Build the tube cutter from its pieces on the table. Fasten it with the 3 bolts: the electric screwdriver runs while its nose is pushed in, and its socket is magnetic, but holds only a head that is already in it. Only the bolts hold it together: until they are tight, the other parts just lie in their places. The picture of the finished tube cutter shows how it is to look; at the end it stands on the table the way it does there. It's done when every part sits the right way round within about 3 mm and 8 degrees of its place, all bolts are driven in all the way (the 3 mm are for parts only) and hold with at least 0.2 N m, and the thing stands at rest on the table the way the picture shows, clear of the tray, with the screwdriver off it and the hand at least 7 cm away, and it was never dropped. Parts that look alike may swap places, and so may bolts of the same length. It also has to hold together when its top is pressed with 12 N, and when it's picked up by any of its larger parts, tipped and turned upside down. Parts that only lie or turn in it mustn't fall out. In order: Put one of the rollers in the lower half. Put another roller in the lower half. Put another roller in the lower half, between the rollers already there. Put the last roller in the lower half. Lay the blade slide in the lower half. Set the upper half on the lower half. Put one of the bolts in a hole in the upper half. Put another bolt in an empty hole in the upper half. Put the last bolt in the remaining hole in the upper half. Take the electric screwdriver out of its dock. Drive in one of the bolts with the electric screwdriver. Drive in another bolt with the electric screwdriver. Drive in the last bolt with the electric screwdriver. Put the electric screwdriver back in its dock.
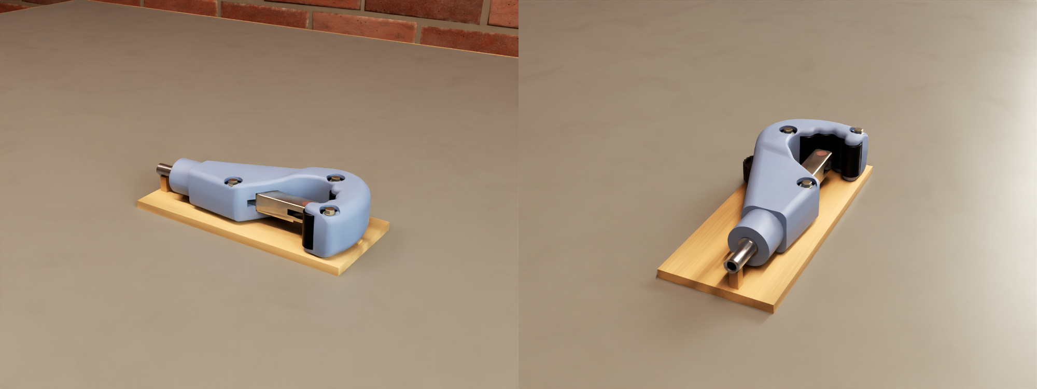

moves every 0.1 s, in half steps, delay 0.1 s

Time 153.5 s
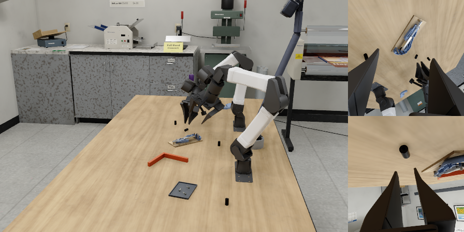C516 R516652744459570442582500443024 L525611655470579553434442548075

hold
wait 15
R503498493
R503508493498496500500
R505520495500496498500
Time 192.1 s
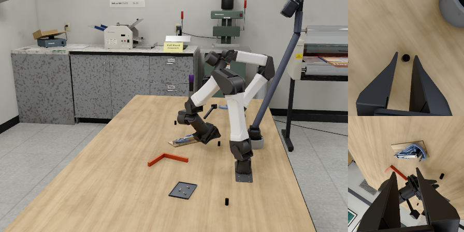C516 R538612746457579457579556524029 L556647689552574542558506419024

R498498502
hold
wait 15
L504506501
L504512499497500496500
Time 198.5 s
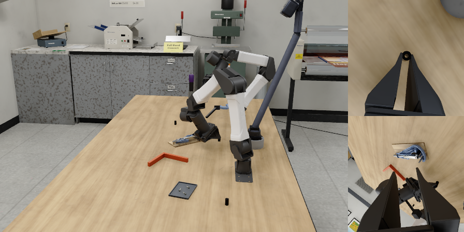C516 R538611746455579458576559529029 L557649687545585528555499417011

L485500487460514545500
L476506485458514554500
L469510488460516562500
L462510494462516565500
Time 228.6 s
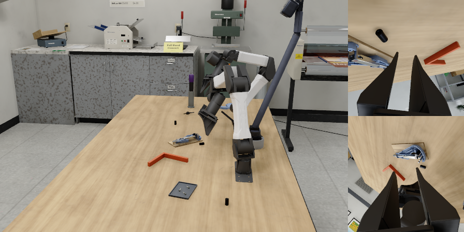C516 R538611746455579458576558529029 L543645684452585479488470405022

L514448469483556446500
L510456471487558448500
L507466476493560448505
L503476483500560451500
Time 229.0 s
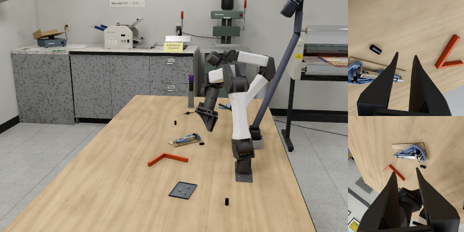C516 R538611746455579458576558529029 L545638679474595481448469420024

L500484490506562452500
L494488493511564455500
L493488495516564458500
L490486500520566459500
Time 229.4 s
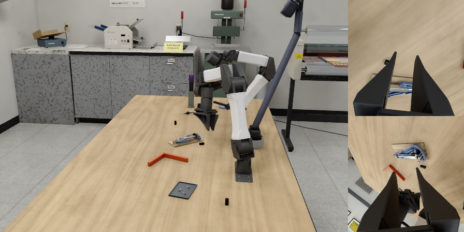C516 R538611746455579458576558529029 L545637676496599488417490445027

L489486506527566462500
L486488509531564465500
L486496511534564468500
L486508513536562468500
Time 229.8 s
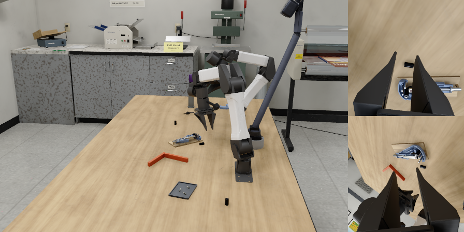C516 R538611746455579458576558529029 L543636677517599500403516481027

L487522517539562469500
L484536522542560475500
L485546526546558478500
L485550528549556482500
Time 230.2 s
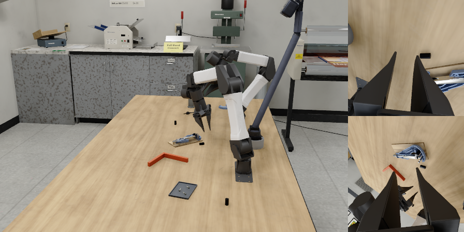C516 R538611746455579458576558529029 L541639680534593514408531523027

L486548530550552485500
L484544530549546490500
L485538528547540492500
L486532523542532495500
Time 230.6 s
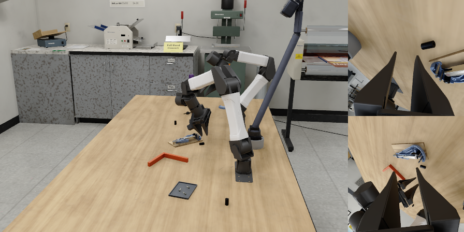C516 R538611746455579458576558529029 L538646686547584528422524558027

L490526520538528496500
L490522519535524499500
L491520516533522499500
L493518516529518500500
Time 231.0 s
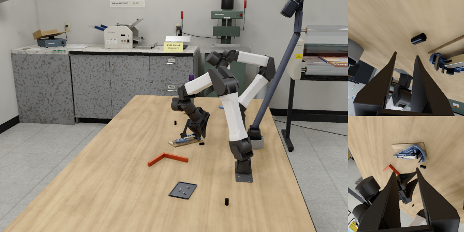C516 R538611746455579458576558529029 L535650690552576538433509574027

L495516513527516501500
L496512509520512500500
L499510504514508499500
L500508502
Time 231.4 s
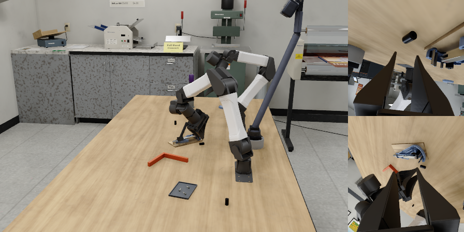C516 R538611746455579458576558529029 L534651692555571544440497580027

hold
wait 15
L502510500
L502512500499498496500
L502520498499496494500
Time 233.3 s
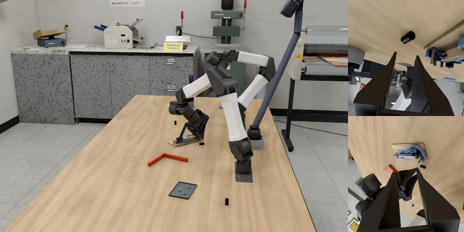C516 R538611746455579458576558529029 L534651692555570545441495581027

L502526498
L504532497499496496500
L502534498499494496500
L502532498
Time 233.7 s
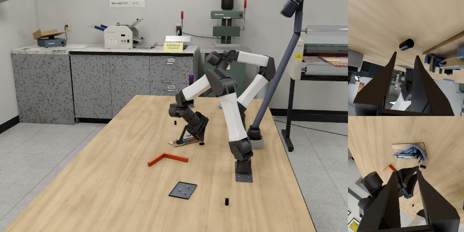C516 R538611746455579458576558529029 L534655692555570546440495580027

L502528498
L502522498499496496500
L502518498
L504516497
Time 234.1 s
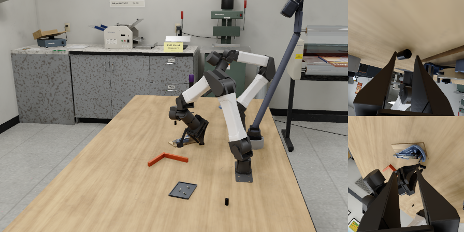C516 R538611746455579458576558529029 L534658692554570547439495579027

L503514495497498496500
hold
L503510493497498496472
hold
hold
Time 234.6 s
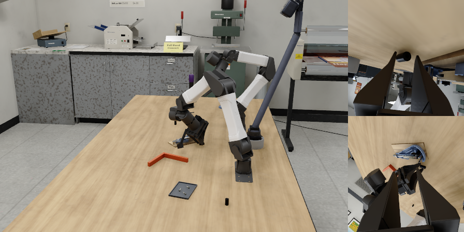C516 R538611746455579458576558529029 L534659692554570547438495579027

L503512495
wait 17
L501510496
L502492500500498498500
L501472504502500500500
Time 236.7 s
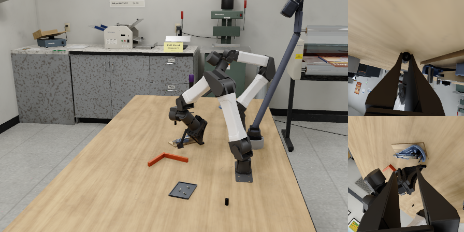C516 R538611746455579458576558529029 L534659692555570547438496579011

L499458506501502504500
L497448507500504508500
L495450507497508517500
L497462505494510520500
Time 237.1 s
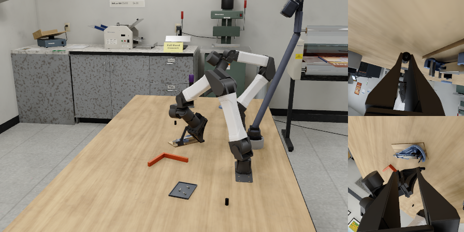C516 R538611746455579458576558529029 L535654692555571545439497580011

L498474502489514525500
L498480500486516530500
L494480501483522538500
L490474502481526547500
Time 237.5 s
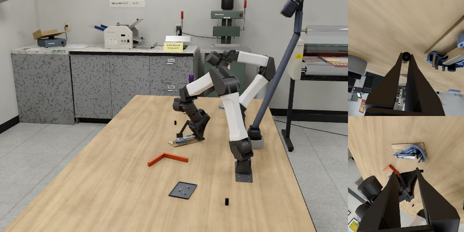C516 R538611746455579458576558529029 L535651692547581534447496585011

L487472507479530555500
L484472510479532564500
L482482514477534568500
L481492518476534570500
